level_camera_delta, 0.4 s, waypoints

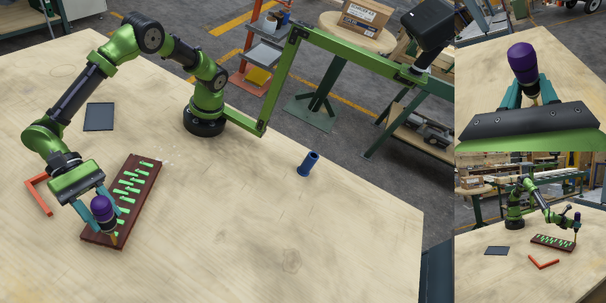R -164 537 245, 69 41 -60, -66 0 -75, 37. Camera 1460, 13 74 65, 98 -18 0

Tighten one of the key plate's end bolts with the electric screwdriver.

R500504500500499500463
